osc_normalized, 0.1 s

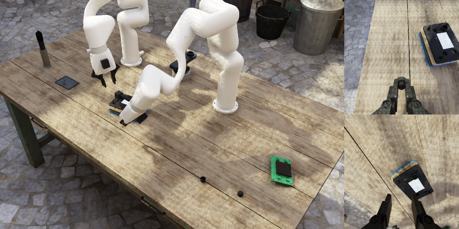R 428 -102 925, 1 23 -97, -92 38 8, 39. L 547 136 890, 1 -54 -84, -100 0 0, 14. Camera 1283 988 1878, -59 -48 -65, -63 77 0

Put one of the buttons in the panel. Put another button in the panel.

[0.019, 0.023, 0.059, 0.157, -0.022, 0.067, 0.11, -0.093, -0.057, 0.066, -0.181, -0.012, 0.009, 0.82]
